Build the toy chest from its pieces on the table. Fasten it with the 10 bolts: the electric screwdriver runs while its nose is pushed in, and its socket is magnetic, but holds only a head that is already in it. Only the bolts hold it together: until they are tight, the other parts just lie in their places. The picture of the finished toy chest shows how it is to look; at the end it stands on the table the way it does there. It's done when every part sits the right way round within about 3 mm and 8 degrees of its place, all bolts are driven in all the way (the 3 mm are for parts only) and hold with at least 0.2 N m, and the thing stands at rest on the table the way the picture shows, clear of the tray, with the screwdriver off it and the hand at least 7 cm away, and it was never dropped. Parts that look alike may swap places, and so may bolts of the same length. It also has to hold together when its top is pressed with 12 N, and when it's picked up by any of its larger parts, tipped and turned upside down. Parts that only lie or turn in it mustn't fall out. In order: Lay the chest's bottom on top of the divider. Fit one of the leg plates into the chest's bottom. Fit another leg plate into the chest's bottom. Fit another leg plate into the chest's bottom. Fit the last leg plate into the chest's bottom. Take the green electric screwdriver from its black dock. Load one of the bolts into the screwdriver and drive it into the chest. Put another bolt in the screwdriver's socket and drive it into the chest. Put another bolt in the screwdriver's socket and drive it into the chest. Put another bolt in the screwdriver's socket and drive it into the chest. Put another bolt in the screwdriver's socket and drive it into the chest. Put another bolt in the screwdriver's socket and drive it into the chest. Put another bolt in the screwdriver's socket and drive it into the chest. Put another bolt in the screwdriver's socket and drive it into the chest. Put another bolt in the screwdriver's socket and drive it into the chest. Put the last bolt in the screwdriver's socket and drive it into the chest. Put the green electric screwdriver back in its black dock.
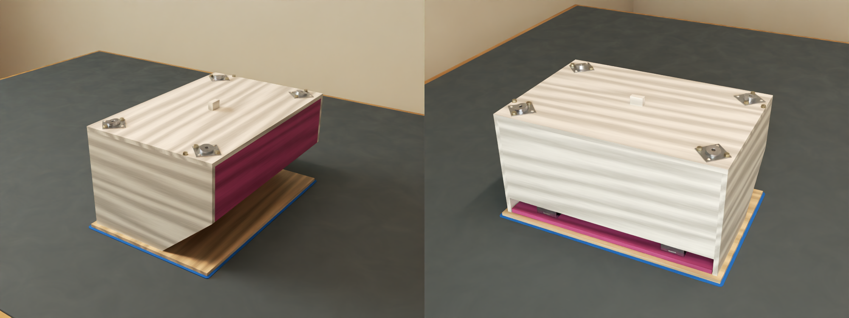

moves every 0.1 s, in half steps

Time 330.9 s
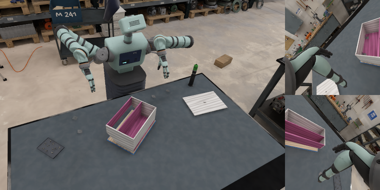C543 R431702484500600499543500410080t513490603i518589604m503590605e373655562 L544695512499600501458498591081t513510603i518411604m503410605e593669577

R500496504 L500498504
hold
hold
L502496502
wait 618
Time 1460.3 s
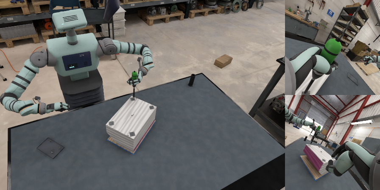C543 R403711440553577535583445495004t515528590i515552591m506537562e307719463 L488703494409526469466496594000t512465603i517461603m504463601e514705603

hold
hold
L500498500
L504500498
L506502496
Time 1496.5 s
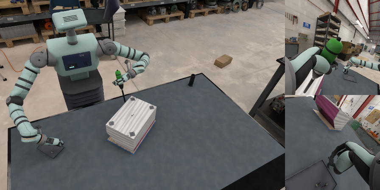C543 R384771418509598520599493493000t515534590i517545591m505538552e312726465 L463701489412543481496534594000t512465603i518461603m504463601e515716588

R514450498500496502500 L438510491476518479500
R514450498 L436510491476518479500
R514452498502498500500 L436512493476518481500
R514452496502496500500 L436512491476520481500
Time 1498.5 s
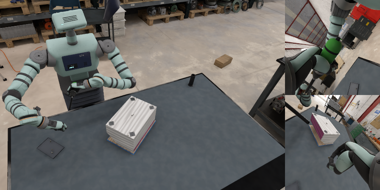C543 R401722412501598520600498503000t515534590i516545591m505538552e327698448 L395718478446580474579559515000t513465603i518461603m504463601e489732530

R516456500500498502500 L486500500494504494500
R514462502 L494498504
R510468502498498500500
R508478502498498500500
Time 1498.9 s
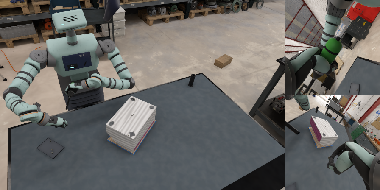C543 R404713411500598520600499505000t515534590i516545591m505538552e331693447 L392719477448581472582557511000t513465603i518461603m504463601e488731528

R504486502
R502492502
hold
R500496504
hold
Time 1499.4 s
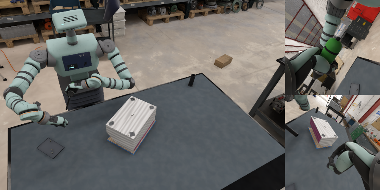C543 R405712411499598520600499506000t515534590i516545591m505538552e332692447 L392719477448581472582557511000t513465603i518461603m504463601e488731528

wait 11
Rt500505497
hold
hold
hold
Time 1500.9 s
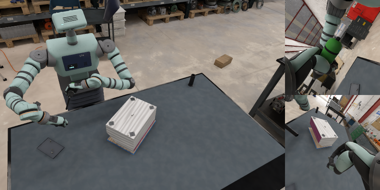C543 R405712411499598520600499506000t515534590i516545591m505538552e332692447 L392719477448581472582557511000t513465603i518461603m504463601e488731528

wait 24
Li498518490
hold
R500496506 L502496502498502496500
R500496510 L504498502498502492500i498519489
R498496518 L506500504496500486500
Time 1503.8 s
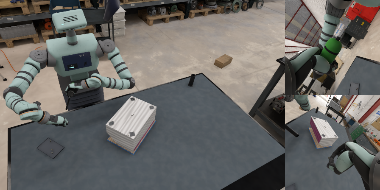C543 R405712411499598520600499506000t515534590i516545591m505538552e332692447 L393720477450582472583554510000t513465603i518460604m504463601e488730527

R497496528 L510502504494500478500
R497496536 L512506504493502470500
R499496538 L512508504493504468500e509460474
R499496540 L512506504493504468500
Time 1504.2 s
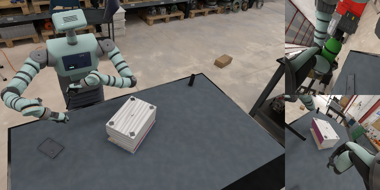C543 R404712418499598520600500506000t515534590i516545591m505538552e327693448 L396722477466588468592538506000t513465603i518460604m504463601e491723523

R499496540 L514506502493502468500t506481491
R499496538 L512504502493502472500
R499494540 L508502504496502480500
R499494540 L506498504498500488500
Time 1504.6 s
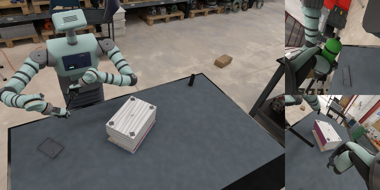C543 R404711425499598519600499506000t515534590i516545591m505538552e322694449 L398724477482592465598520503000t513465602i518460604m504463601e492715518

R499494540
R499496538
R499496534
R499496528
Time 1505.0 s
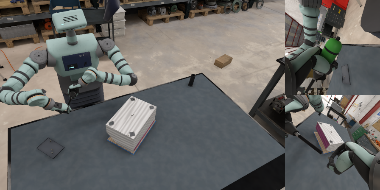C543 R404711434499598520600499506000t515534590i516545591m505538552e318695450 L399725477486592464599517503000t513465602i518460604m504463601e492714518

R498496520
R500496514
R502498510 Lt505481492
R502498508
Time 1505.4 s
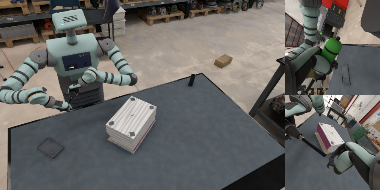C543 R404711436500598520600499506000t515534590i516545591m505538552e317695450 L399725477486592464599517503000t513465602i518460604m504463601e492714518

hold
hold
Li498519489
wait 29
R500496504500500502500
R500496506500500504500
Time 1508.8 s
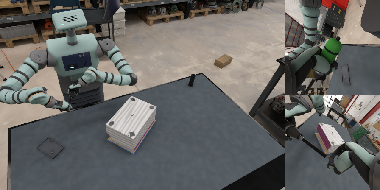C543 R404711437499598520600500506000t515534590i516545591m505538552e317695450 L399725477486592464599517503000t513465603i518460604m504463601e492714518

R498498506500500508500
R498498508500502510500
R498498510500502512500 Li498520488
R498496508
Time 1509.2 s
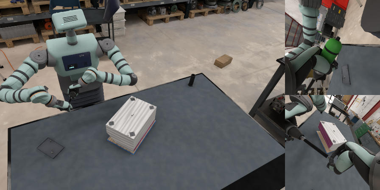C543 R403711438492598520600507505000t515534590i516545591m505538552e318692449 L399725477486592464599517503000t513465603i517460604m504463601e492714518

R500498506
R500498506
hold
R498496504
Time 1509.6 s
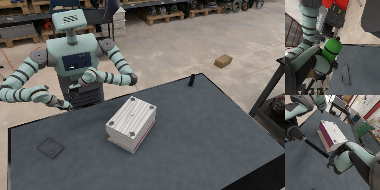C543 R403711438491598520600508505000t515534590i516545591m505538552e318692449 L399725477486592464599517503000t513466603i517460604m504463601e492714518

hold
hold
R502496504
hold
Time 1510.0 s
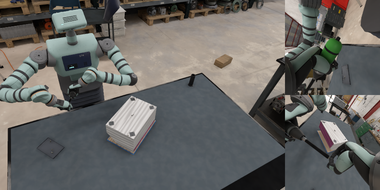C543 R403711439491597520600508505000t515534590i516545591m505538552e318692449 L399725477486592464599517503000t512466603i517460604m504463601e492714518

R502498504
R500498504500500498500
R498498504500498494500e500516502
R498496504500498492500
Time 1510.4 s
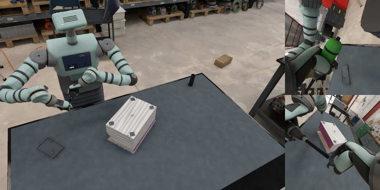C543 R403711439494598520600505506000t515534590i516545591m505538552e318693450 L399725477486592464599517503000t512465603i517460604m504463601e492714518

R498496504500500492500
R500498504500500494500
R502498504500500494500
R502498504500500498500 L500496504
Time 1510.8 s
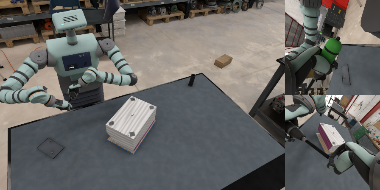C543 R403712439499598521600500506000t515534590i516544591m505538552e316695451 L399725477486592464599517503000t512466603i517461604m504463601e492714518

R502496504498500506500
R502496504498500512500
R500496502500502512500
R500496502500502512500
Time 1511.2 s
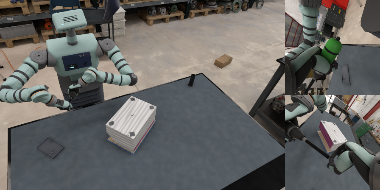C543 R403712439491597520600508505000t515534590i516544591m505538552e318693450 L399725477486592464599517503000t512466603i517461604m504463601e492714518

R500496504500500512500
R500496504500500510500
R502496504498502510500
R502496504498500504500
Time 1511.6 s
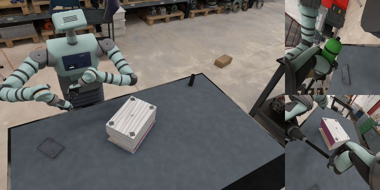C543 R403711439484597520599516504000t515534590i516544591m505538552e320690449 L399725477486592464599517503000t512466603i517461604m504463601e492714518

R502496504500500494500
R500498502500500490500
R498496502500498488500
hold
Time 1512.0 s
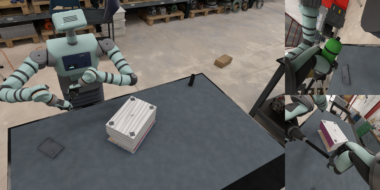C543 R403711439491598520599509505000t515534590i516544591m505538552e319692449 L399725477486592464599517503000t512466603i517461604m504463601e492714518

hold
hold
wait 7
Ri501496498
hold
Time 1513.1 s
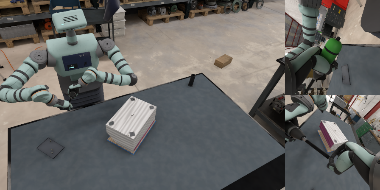C543 R403711439491597520599508505000t515534590i516544591m505538552e319692449 L399725477486592464599517503000t512466603i517461604m504463601e492714518

hold
hold
Rt500506497i500495498
hold
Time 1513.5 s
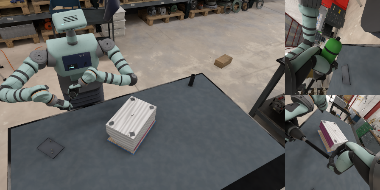C543 R403711439491597520599508505000t515534590i516544591m505538552e319692449 L399725477486592464599517503000t512466603i517461604m504463601e492714518

Rt500504497i500497498
Rt500501499i500499499
Rt500499500i500501500
Rt500498500i500502500
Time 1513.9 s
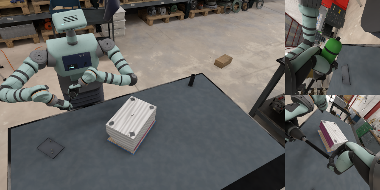C543 R403711439491597520599508505000t515534590i516545591m505538552e319692449 L399725477486592464599517503000t512466603i517461604m504463601e492714518

Rt500497500i500503500
Rt500495500i500506500m500499502
Rt500495500m500499505
Ri499504500
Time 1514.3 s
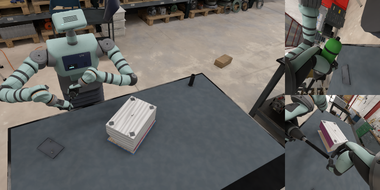C543 R403711439491597520599508505000t515530590i516549591m505537553e319692449 L399725477486592464599517503000t512466603i517461604m504463601e492714518

Rm500500505
Rm500500505
Rm500500505
Rm500499503
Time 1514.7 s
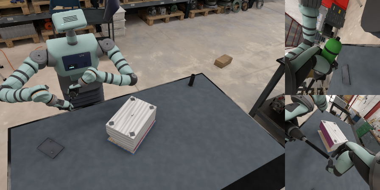C543 R403711439491597520599508505004t515527590i515552591m505537560e319692449 L399725477486592464599517503000t512466603i517461604m504463601e492714518

Rm500500502
hold
hold
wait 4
L500496508
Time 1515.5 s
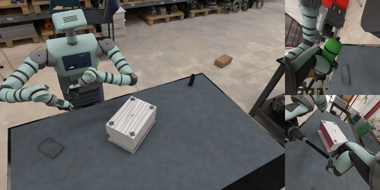C543 R403711439491597520599508505004t515527590i515552591m506536562e319692449 L399725477486592464599517503000t512466603i517461604m504463601e492714518

L500496514
L502496520
L504496520502498502500
L508494518508494504500
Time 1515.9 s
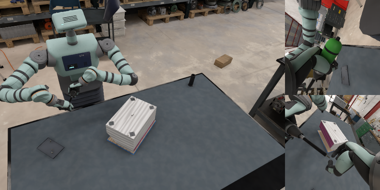C543 R403711439491597520599508505004t515527590i515552591m506536562e319692449 L399725480485592464598517504000t512466603i517461604m504463601e493715519

L516490508514490506500
L522484496522486510500
L532478481528480515500
L539474471532474519500e518496518
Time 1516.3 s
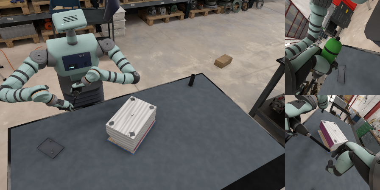C543 R403711439491598520599508505004t515527590i515552591m506536562e319692449 L404722479481596478596523518000t512466603i517461604m504463601e497712521

L543474467535472523500
L545474465535470527500
L547474465533470529500
L547474467529472531500
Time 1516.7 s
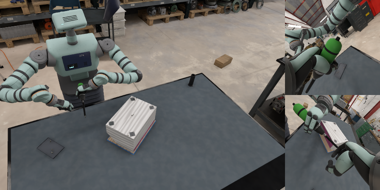C543 R403711439491597520599508505004t515527590i515552591m506536562e319692449 L413717472464593498583533546000t512466603i517461604m504463601e501713526

L547474467527470533500
L545476467527470535500
L545476465525470535500
L547474463525470533500
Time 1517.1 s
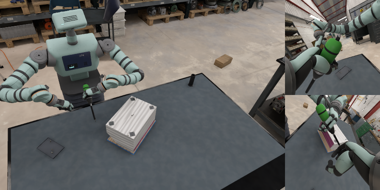C543 R403711439491598520599508505004t515527590i515552591m506536562e319692449 L423712463440580505560540570000t512466603i517461604m504463601e504715532

L547474465527472531500
L545474465529472531500
L543474467531472531500
L543474469533472529500
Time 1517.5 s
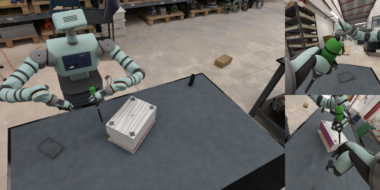C543 R403711439491597520599509505004t515527590i515552591m506536562e319692449 L433706455421561507533533588000t512466603i517461604m504463601e506715535

L543474467533472529500
L543474465533472529500
L541476467531472529500
L539480471531474527500
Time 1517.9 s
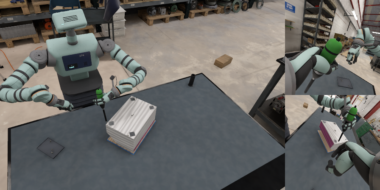C543 R403711439491598520599509505004t515527590i515552591m506536562e319692449 L442700446408539502508514599000t512465603i517461604m504463601e508712536

L534488477527478523500
L526498481520482518500
L518506488512488512500
L510514494506492506500t506481492
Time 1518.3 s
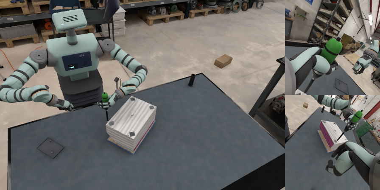C543 R403711439491597520599509505004t515527590i515552591m506536562e318692449 L449700441403525495494498600000t512465603i517461604m504463601e509710536

L504514498504496502500
L500510502
L498504502
hold
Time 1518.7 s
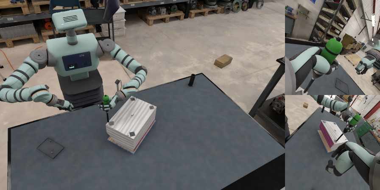C543 R403711439491597520599509505004t515527590i515552591m506536562e318692449 L449703440403524494493495600000t512466603i517461604m504463601e509712537

hold
hold
hold
hold
hold
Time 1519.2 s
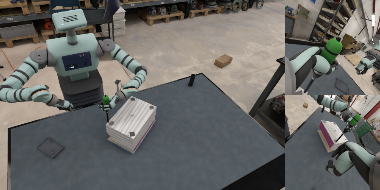C543 R403711439491597520599509505004t515527590i515552591m506536562e319692449 L449703440403524494493496600000t512466603i517461604m504463601e509712537

hold
hold
hold
hold
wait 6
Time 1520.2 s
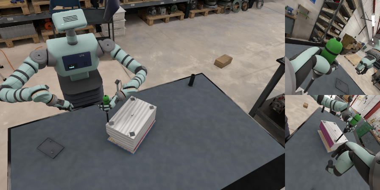C543 R403711439491597520599509505004t515527590i515552591m506536562e319692449 L449703440403524494493496600000t512466603i517461604m504463601e509712537

hold
hold
hold
hold
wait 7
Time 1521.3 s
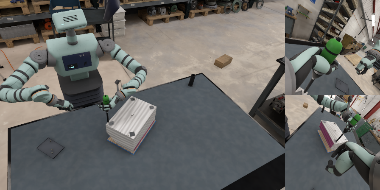C543 R403711439491597520599509505004t515527590i515552591m506536562e319692449 L449703440403524494493496600000t512466603i517461604m504463601e509712537

hold
hold
hold
hold
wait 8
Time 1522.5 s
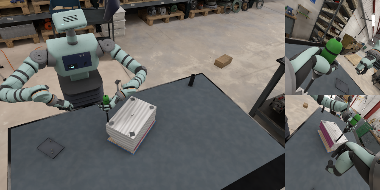C543 R403711439491597520599509505004t515527590i515552591m506536562e319692449 L449703440403524494493496600000t512466603i517461604m504463601e509712537

hold
hold
hold
hold
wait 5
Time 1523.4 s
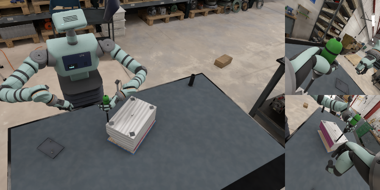C543 R403711439491597520599509505004t515527590i515552591m506536562e319692449 L449703440403524494493496600000t512466603i517461604m504463601e509712537

hold
hold
hold
hold
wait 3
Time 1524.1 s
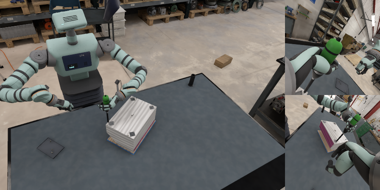C543 R403711439491597520599509505004t515527590i515552591m506536562e319692449 L449703440403524494493496600000t512466603i517461604m504463601e509712537

hold
hold
hold
hold
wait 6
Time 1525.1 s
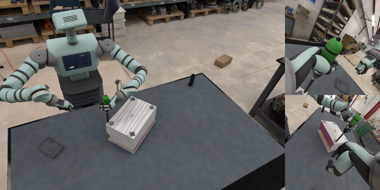C543 R403711439491597520599509505004t515527590i515552591m506536562e319692449 L449703440403524494493496600000t512466603i517461604m504463601e509712537

hold
hold
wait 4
L502496502
L504498500
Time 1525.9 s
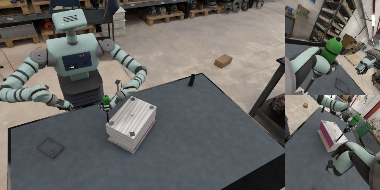C543 R403711439491597520599509505004t515527590i515552591m506536562e319692449 L450703440403524494493496600000t512466603i517461604m504463601e509712537

L508498496
L510498494t507481491
L508500496
L506500498
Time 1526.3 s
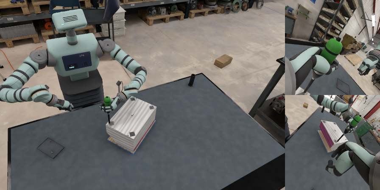C543 R403711439491597520599509505004t515527590i515552591m506536562e319692449 L452704439403524494493496600000t512465602i517461604m504463601e508712536

L502500500t507481492
hold
L498498502
hold
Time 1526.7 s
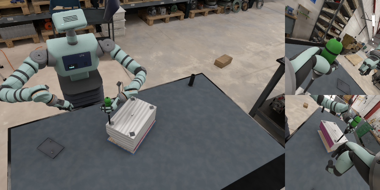C543 R403711439491597520599509505004t515527590i515552591m506536562e318692449 L452705438403524494493496600000t512466603i517461604m504463601e508713536

hold
hold
hold
hold
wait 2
